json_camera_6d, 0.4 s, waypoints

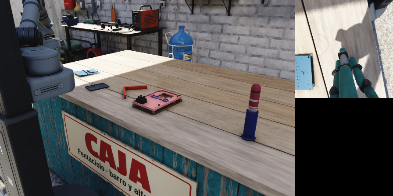R -520 -155 1516, 27 95 15, -25 22 -94, 27. Base. Camera 1242, -2 -92 -38
{"arm": {"position": [-0.520, -0.155, 1.516], "rotation": [0.931, -0.213, -0.297, -0.251, 0.217, -0.943], "gripper": 0.027}, "base": [0.000, 0.000, 0.000]}

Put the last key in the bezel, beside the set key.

{"arm": {"position": [-0.387, -0.132, 1.435], "rotation": [0.929, -0.219, -0.298, -0.253, 0.213, -0.944], "gripper": 0.020}, "base": [0.000, 0.000, 0.000]}
